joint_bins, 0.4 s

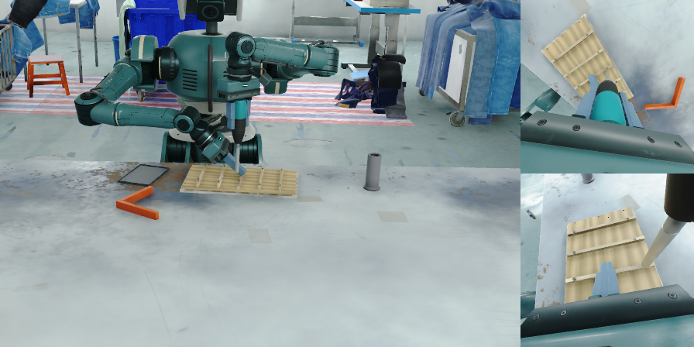R joints 74 24 -84 98 -94 45 -15, 450 99 40, 7 73 -68, 99 -10 0, 0. L joints 105 22 -86 79 -78 102 97, 503 87 195, 0 -1 -100, 62 -78 1, 38. Torso joints 242. Base. Camera 2244 73 705, -94 4 -35, 3 100 3

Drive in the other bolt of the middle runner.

128 127 128 127 128 128 127 0 127 128 127 128 127 127 127 64 128 128 128 128
